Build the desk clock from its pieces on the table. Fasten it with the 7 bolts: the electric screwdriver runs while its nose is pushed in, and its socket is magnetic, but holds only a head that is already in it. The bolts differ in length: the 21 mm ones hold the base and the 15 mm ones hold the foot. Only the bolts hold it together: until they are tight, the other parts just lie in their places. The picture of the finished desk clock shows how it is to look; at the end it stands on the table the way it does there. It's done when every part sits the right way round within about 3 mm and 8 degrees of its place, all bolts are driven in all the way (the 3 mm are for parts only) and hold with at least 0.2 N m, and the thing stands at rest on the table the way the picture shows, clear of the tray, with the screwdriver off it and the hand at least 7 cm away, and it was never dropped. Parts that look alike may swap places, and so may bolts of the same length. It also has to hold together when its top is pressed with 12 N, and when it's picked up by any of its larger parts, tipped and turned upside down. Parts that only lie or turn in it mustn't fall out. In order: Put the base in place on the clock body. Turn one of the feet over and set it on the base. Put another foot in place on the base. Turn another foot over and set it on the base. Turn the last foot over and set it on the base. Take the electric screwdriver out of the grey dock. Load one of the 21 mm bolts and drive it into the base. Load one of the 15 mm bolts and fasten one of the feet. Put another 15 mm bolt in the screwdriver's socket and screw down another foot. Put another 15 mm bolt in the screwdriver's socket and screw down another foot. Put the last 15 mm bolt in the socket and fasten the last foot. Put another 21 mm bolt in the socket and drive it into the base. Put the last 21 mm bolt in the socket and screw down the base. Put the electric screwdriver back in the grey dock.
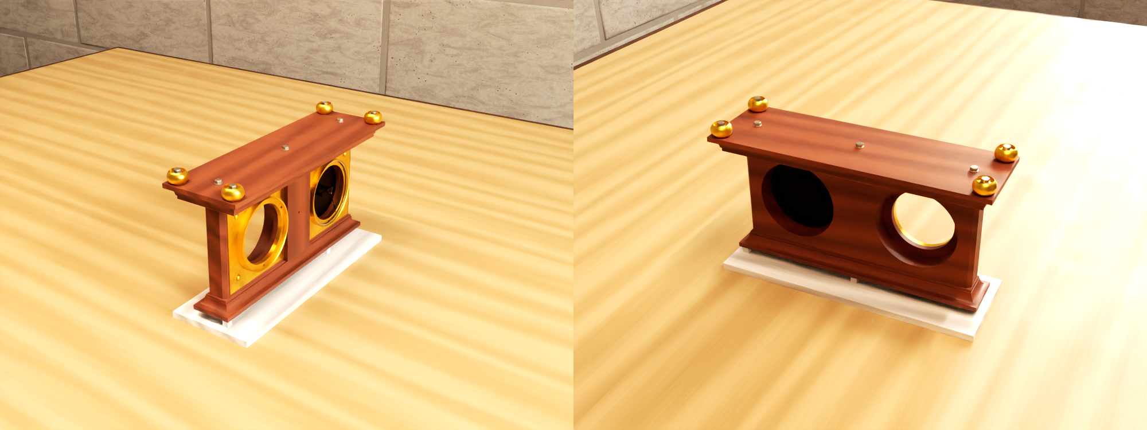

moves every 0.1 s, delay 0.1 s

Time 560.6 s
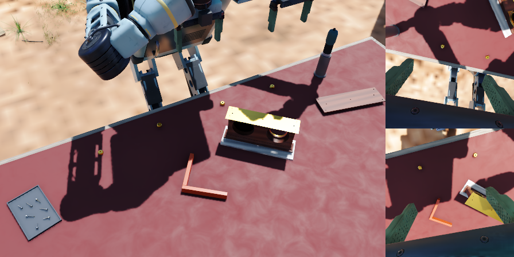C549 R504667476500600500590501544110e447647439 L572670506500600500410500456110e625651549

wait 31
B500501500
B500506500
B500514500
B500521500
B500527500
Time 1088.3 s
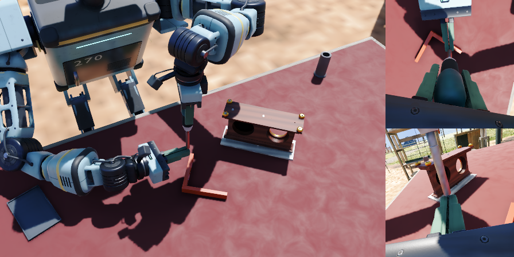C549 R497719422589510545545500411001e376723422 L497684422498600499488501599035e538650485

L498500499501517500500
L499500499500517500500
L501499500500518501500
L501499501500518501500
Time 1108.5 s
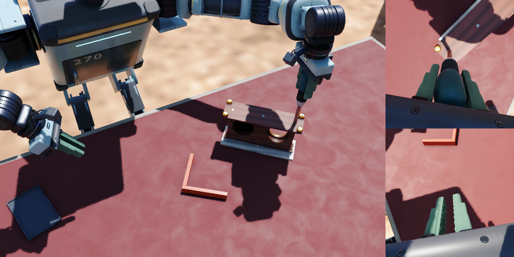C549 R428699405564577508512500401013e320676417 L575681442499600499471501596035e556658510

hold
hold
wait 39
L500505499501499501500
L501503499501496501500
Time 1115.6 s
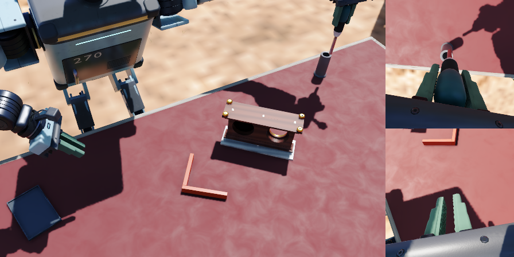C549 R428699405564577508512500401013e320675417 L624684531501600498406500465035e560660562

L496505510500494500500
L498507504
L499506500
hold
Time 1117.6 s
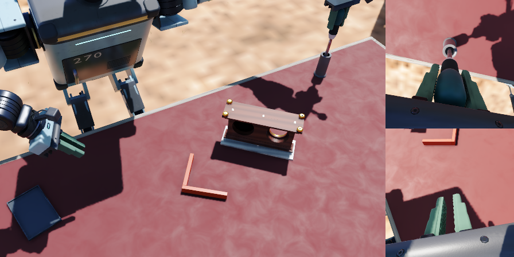C549 R428699405564577508512500401013e320675417 L622692535501600498410500455035e558663569

L500531500
L499526501
L499521500
L500515500
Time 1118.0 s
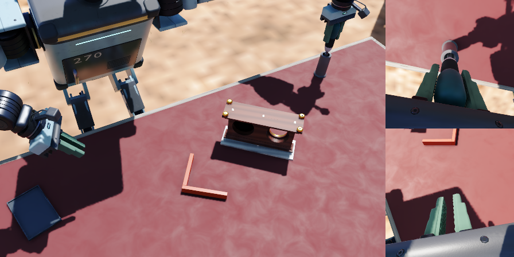C549 R428699405564577508512500401013e320676417 L622705535501600498410500455035e557666573

L500511500
L500508500
L500505500
L500503500
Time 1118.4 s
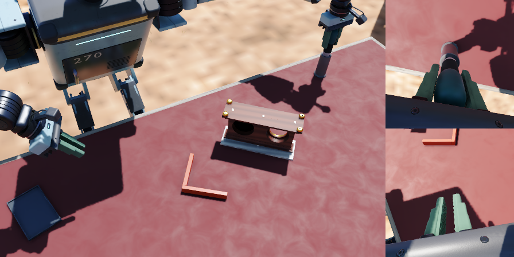C549 R428699405564577508512500401013e320675417 L622710535501600498410500455035e556667575

L500502500
hold
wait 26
L501501500500500500526
hold
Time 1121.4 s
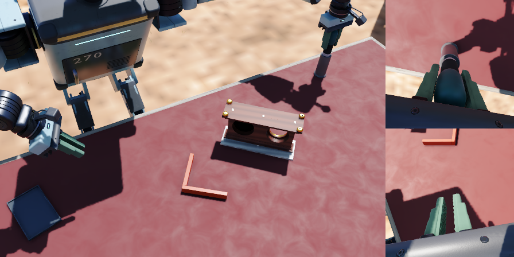C549 R428699405564577508512500401013e320675417 L622711535501600498410500455035e556667575

L500501500
hold
hold
hold
L500497500
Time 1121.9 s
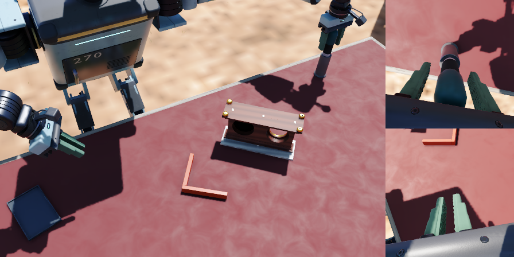C549 R428699405564577508512500401013e320675417 L622711535501600498410500455061e556667575

L500493500
L500485500
L500476499
L501467499
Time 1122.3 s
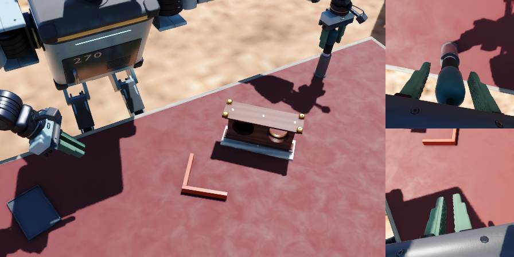C549 R428699405564577508512500401013e320676417 L622708535501600498410500455061e556666574

L501459499
L497458492
L491464478
L486473465
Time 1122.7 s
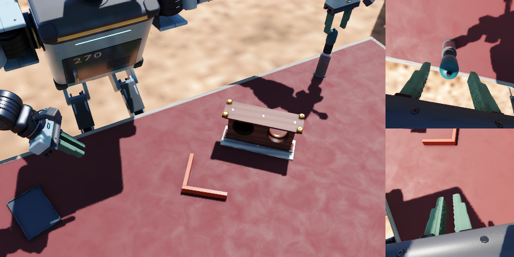C549 R428699405564577508512500401013e320675417 L622691534501600497410500455061e558664569

L482483458
L478490456e503493485
L474494455
L472496456
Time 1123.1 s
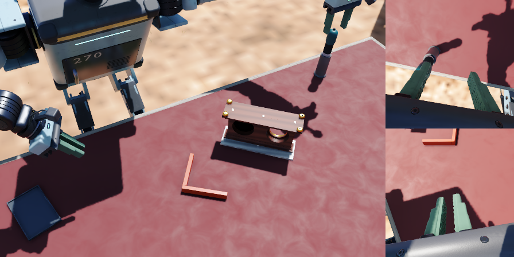C549 R428699405564577508512500401013e320675417 L614683516501600498411501455061e560661561

L470498458500500501500
L468498460
L466498462e502495487
Re500501500 L465498464
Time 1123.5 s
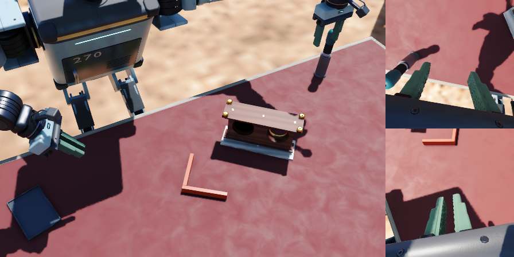C549 R428699405564577508512500401013e320675417 L601681497501600498411500455061e561660555

L463500465e501496485
L461500467
L459498469
L458500473
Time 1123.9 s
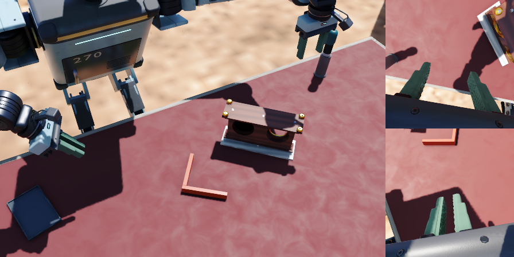C549 R428699405564577508512500401013e320675417 L585681482501600498411500455061e562658549

L457500477
L458500481e500496488
L461500485
L466501490
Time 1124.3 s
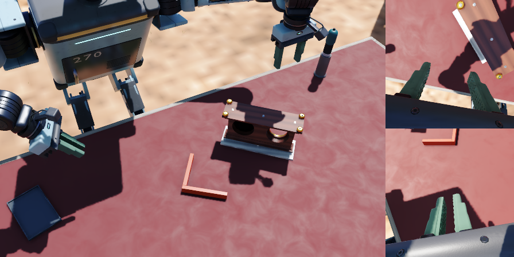C549 R428699405564577508512500401013e320675417 L566680471501600498411500455061e562657542

L473502495
L480500498
L486499499
L492500500
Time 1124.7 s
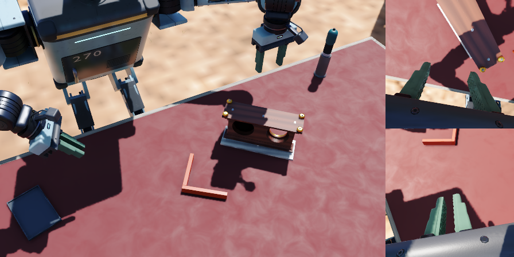C549 R428699405564577508512500401013e320675417 L554681468501600498411500455061e562657539

hold
L500500500
hold
hold
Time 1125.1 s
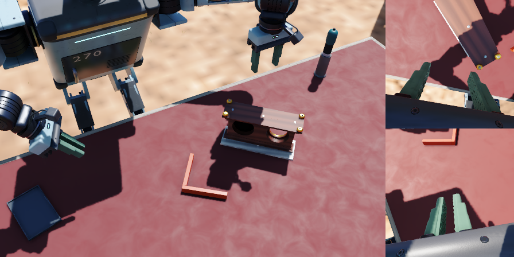C549 R428699405564577508512500401013e320675417 L552681468501600498411500455061e562657539

hold
hold
hold
hold
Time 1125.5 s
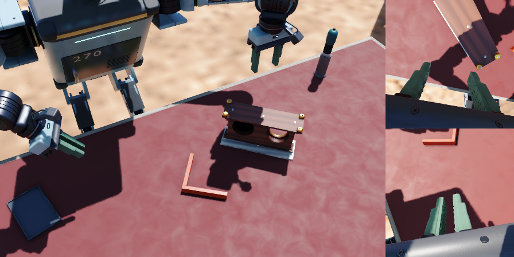C549 R428699405564577508512500401013e320675417 L552681468501600498411500455061e562657539

hold
hold
hold
hold
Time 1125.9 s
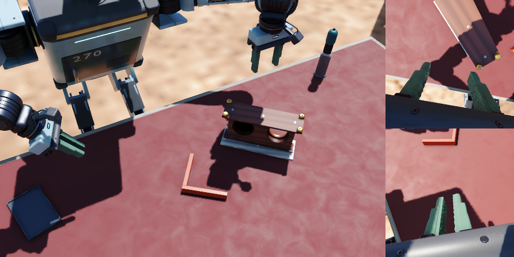C549 R428699405564577508512500401013e320675417 L552681468501600498411500455061e562657539

done
